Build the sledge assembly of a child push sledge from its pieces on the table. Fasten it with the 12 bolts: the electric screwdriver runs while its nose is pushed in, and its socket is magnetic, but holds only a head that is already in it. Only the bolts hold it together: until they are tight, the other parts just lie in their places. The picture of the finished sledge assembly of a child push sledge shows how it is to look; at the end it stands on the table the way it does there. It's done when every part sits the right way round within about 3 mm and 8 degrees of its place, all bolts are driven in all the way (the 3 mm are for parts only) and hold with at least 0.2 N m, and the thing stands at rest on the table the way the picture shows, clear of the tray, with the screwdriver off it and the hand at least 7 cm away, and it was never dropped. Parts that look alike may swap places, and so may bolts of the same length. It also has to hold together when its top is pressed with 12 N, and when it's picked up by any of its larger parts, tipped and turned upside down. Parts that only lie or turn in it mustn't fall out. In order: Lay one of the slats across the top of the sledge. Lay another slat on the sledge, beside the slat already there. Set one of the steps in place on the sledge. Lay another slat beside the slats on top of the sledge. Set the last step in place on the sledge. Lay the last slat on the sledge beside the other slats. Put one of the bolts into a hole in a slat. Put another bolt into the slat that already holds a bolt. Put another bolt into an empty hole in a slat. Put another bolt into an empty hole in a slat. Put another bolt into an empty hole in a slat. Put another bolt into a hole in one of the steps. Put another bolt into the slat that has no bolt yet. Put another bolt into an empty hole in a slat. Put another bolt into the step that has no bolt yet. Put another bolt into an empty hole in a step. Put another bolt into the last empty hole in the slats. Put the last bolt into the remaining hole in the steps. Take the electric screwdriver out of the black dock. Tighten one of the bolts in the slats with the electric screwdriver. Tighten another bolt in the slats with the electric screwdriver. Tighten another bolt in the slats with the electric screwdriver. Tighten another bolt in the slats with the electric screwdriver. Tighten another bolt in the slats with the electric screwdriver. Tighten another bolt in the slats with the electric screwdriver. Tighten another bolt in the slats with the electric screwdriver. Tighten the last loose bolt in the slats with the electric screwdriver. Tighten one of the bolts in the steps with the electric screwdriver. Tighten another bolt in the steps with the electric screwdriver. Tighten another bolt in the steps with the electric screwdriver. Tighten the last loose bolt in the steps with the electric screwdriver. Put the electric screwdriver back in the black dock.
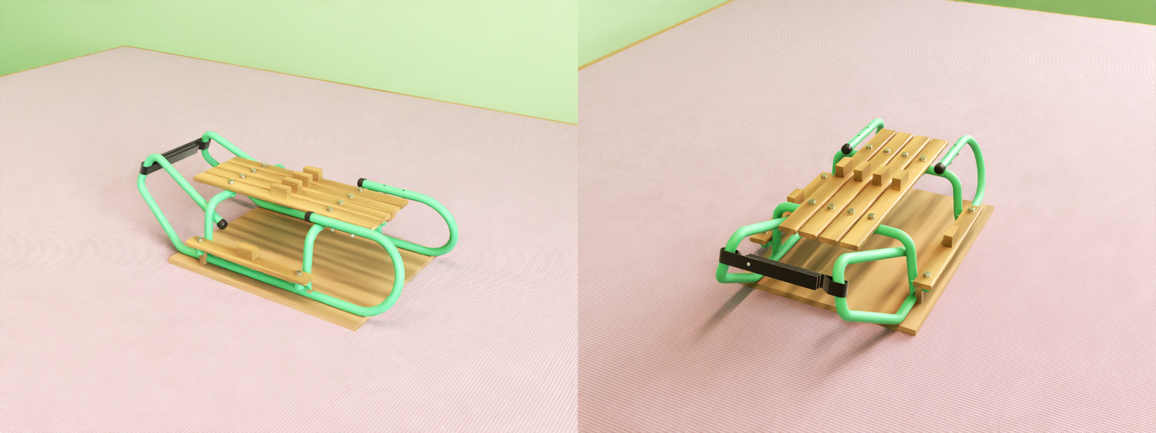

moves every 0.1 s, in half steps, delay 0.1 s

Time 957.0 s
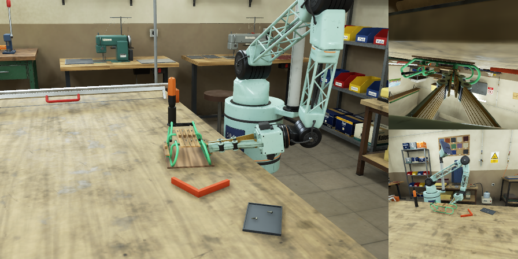C518 R521623592402520499502500400006e606492584

hold
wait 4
R500502500500500500514
R500502500500500500505
hold
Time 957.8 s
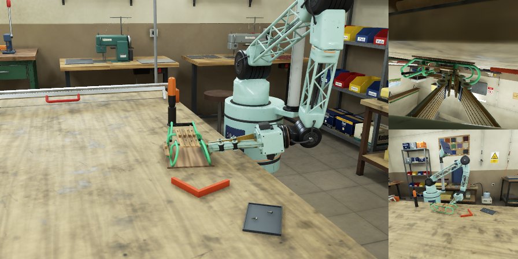C518 R521623592402519499502500400011e607493583

hold
hold
hold
hold
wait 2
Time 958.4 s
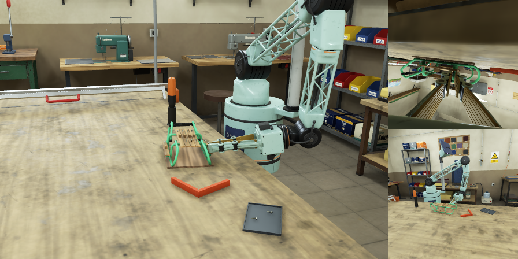C518 R521624592402520499502500400011e606493583

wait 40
R500498500
R501492499
R500484497
R500472497500502497500
R503468494500508497500
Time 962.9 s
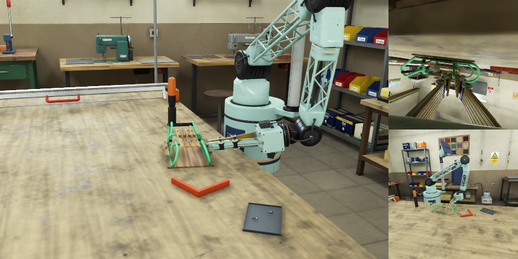C518 R521620592402520499501500400011e606488586

R506472484500520494500
R507484474500528492500
R510492471498534490500
R512500468498536490500
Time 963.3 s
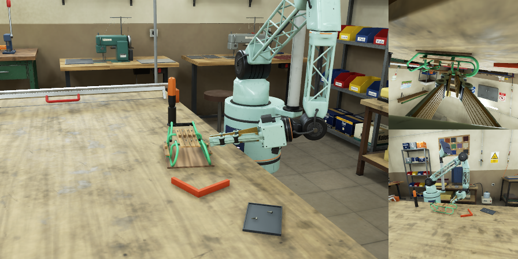C518 R523616587405526517482500402011e599480589

R511504467497536489500
R510504468495536490500
R510504471495534490500
R511504470495534490500
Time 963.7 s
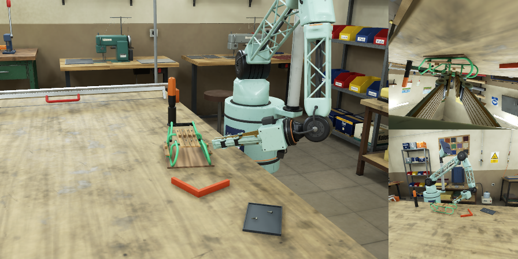C518 R525617580416534542456500410011e591480587

R510502471494536492500
R510504468494536492500
R510504468494534492500
R510504468493534493500
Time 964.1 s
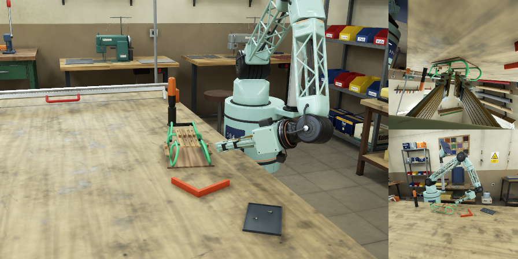C518 R528617573432542561433501425011e581484584

R510504471493536493500
R510504471493536493500
R511504470490536493500
R510504468490536493500
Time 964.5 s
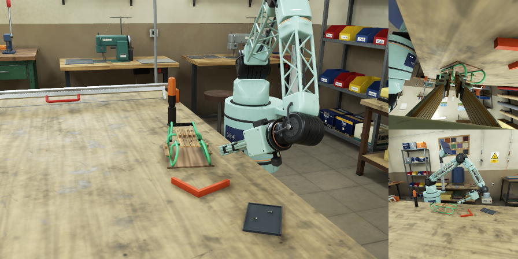C518 R531617566453549573416500446011e571488581

R510504468491538495500
R510504468490538496500
R510504468490538496500
R511504470490538496500
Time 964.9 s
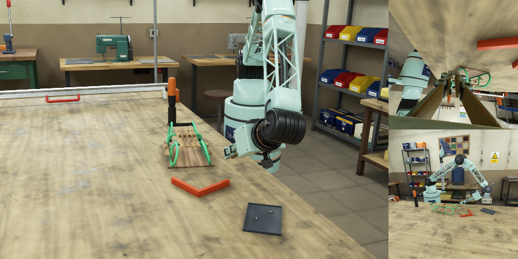C518 R533618559475557579405500470011e560493579

R511506470490538496500
R511504470489538498500
R512504468489538498500
R512502468490538499500
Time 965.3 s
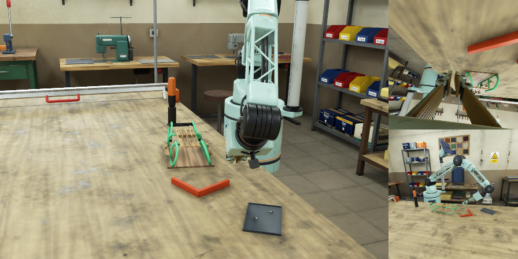C518 R536618552497563577400500497011e550495579

R511502470489538501500
R513504471489538501500
R513502471489538501500
R511504470487538502500
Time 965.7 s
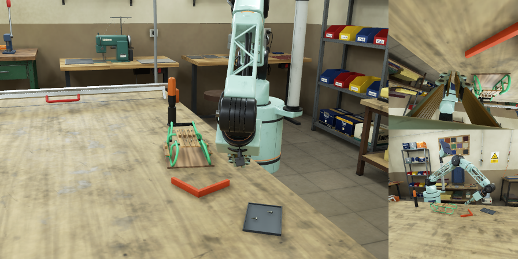C518 R538619545516569571403499523011e543495580

R511502470487540502500
R512502468487540502500
R510502468489538503500
R512502468488538505500
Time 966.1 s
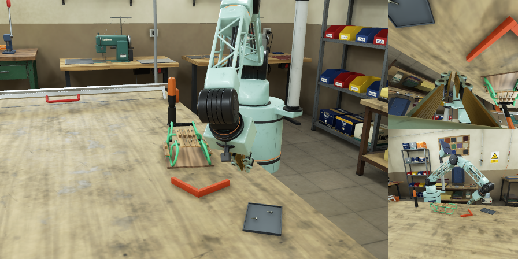C518 R541619538531575559413498549011e536492583

R511506467488538505500
R510504468489540506500
R511504467491540508500
R512502468491538508500
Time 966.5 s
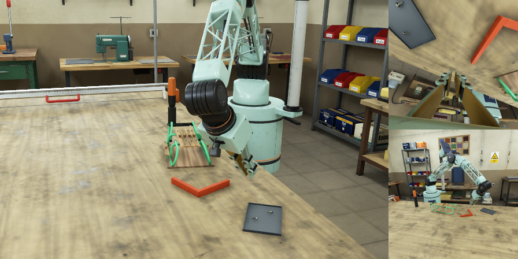C518 R543620532540580545427498568011e533488586

R510502468491538508500
R507502468489538509500
R510502468491538510500
R512502468493538510500
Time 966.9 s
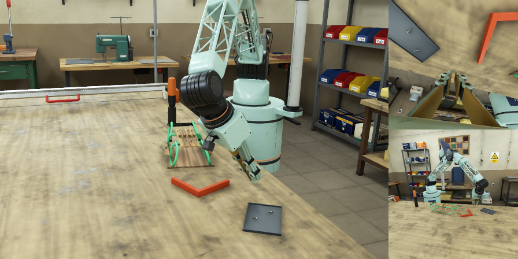C518 R546620524545585527451498587011e532479592

R512502465493538510500
R509502465492536512500
R511500467494536513500
R511500467495538512500
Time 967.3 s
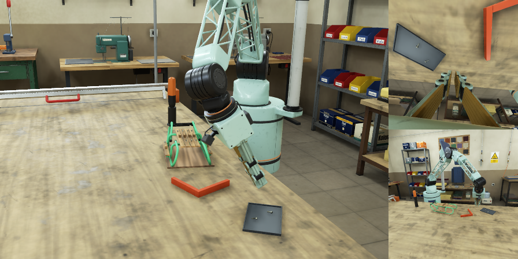C518 R548621516543589512477498597011e535473596

R510502468495538512500
R507502468496536513500
R511502467499536513500
R512504468499536513500
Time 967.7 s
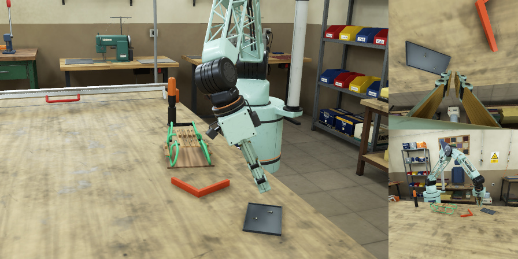C518 R550621509537593501504497600011e539469598

R511502470499536513500
R511502470499536513500
R512502468501536511500
R512502468502536513500
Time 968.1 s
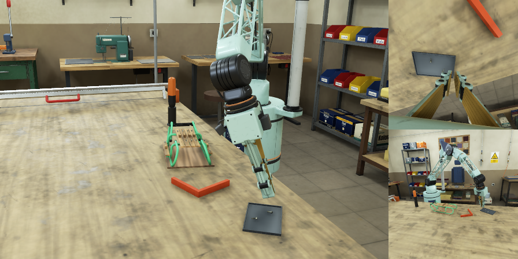C518 R553622503529595494528498596011e543466599

R511502467502536513500
R512502468503534511500
R510502471503532511500
R508504473503528508500
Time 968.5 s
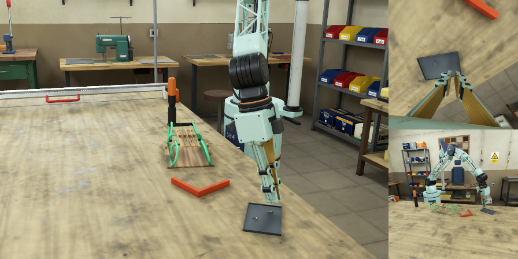C518 R555622496518598491555498584011e552467597

R507506477503524508500
R505510483502518507500
R505512491500510503500
R500512497499504501500
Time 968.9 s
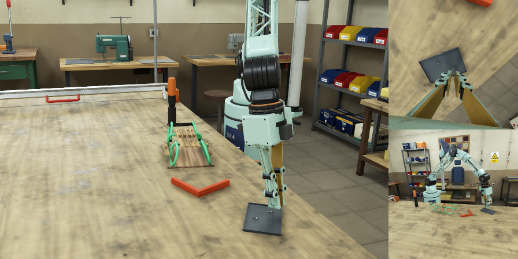C518 R556624492513599491566498575011e555469595

hold
hold
hold
hold
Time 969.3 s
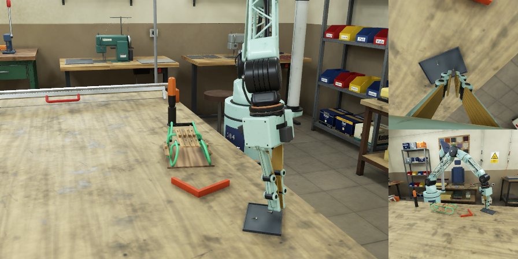C518 R556625492512599491566499575011e555469595

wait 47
R500506500500498500500
R497512500500496500500
R497516500501496501500
R499514501
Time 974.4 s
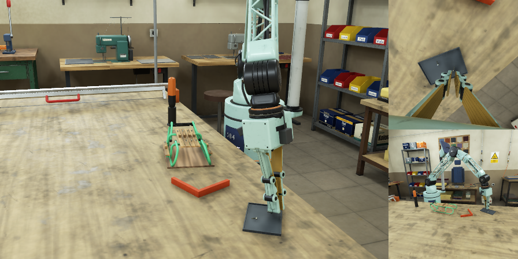C518 R556627492512599491565499576011e555470594

R500514500500498500500
R499512501500498500489
R500508500500500500500
hold
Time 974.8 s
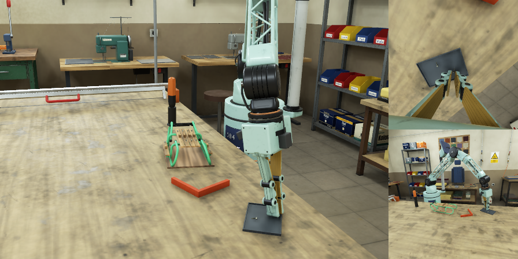C518 R556629492512599492564499577011e555472593

hold
hold
hold
hold
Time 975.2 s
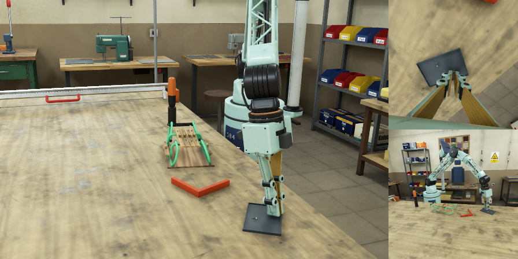C518 R556629492512599491564499577006e555472593

hold
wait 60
R499492501
R499476501499500499500
R487460518495496493500
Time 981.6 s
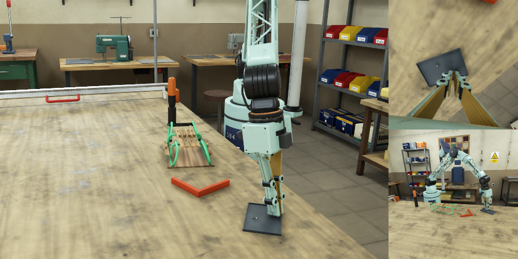C518 R556628492512599491564499577006e555470594

R468454541491492486500
R455458559486490480500
R450472571484488475500
R447486574486488474500
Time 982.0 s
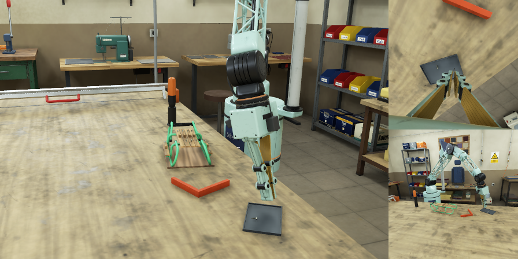C518 R549619502522596483560500580006e544459605

R445490577486486474500
R445490577487486472500
R442488582486484471500
R438488587487484470500
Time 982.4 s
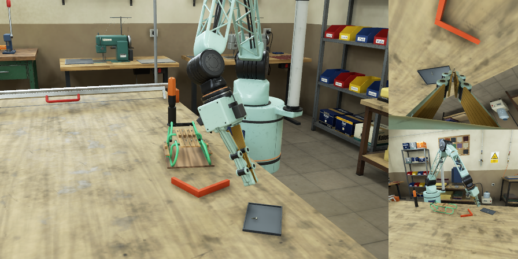C518 R537617518541588475552501585006e526455615

R437486588487484467500
R440486588487482467500
R438486590488482465500
R436486593488482465500
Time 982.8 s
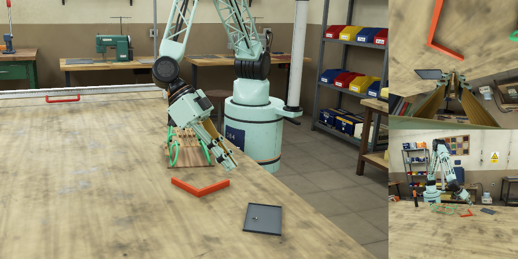C518 R526614535559575470544501590006e510456621

R434486591488482465500
R436486590490482464500
R437488591491480462500
R440488591491480462500
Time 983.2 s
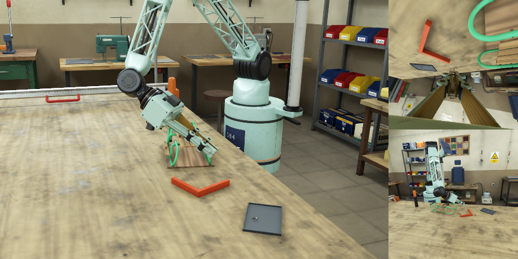C518 R510610557579554472533501594006e481469629

R438488590491482462500
R437486588492482464500
R438488584494482465500
R445490577495482466500
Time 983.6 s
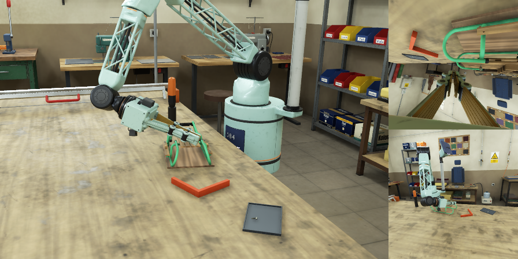C518 R496607576592532478523501597006e462484635

R455494565494484471500
R465500552494488476500
R479508532498492485500
R488512516501494490500
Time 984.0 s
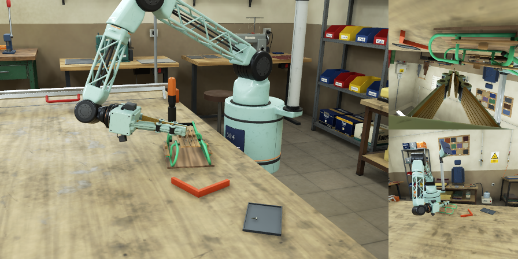C518 R487606589598514485515502599006e452496637

R497508506
R500504500
hold
hold
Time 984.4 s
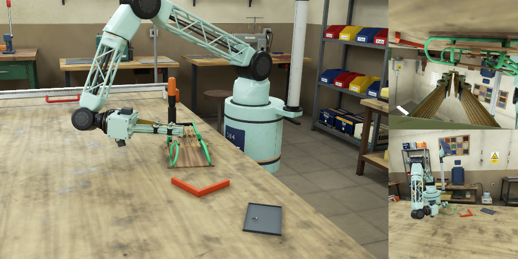C518 R486608590599511488512501599006e451499636

hold
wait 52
R497504500
R496510499499500501500
R496512499
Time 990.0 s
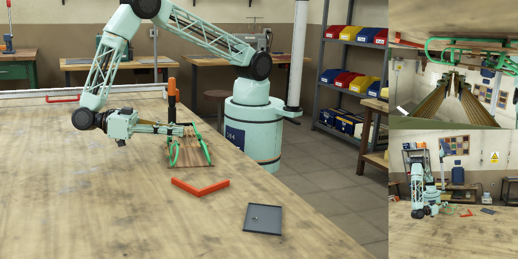C518 R486608590599511487513501599006e451499636

R497510500
R497506500
hold
hold
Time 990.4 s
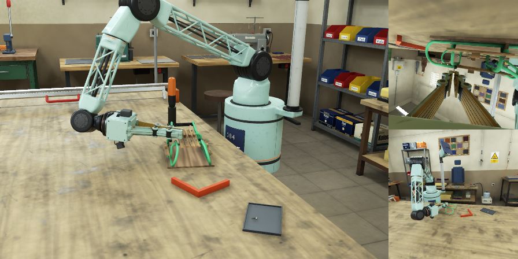C518 R485610590599512487513501599006e450501636

hold
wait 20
R500502500497500497500
R500506500494500495500
R500508500493500493500
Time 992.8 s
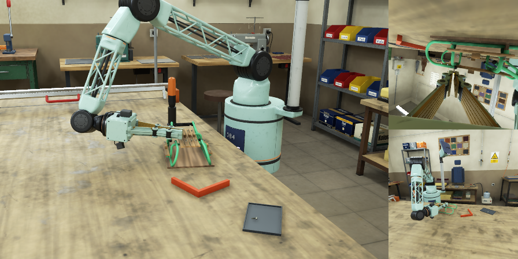C518 R485611590599510487512503599006e449502636

R500506500
hold
R500502500
R500504500
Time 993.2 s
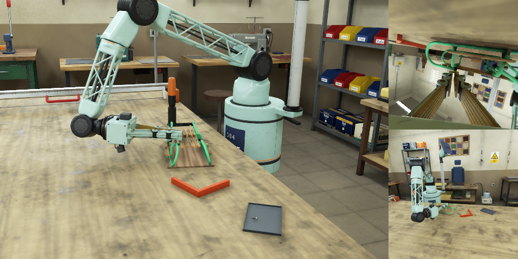C518 R485612590599508487513505599006e448505635

R500504500
R500504500
R501504499500500503500
hold
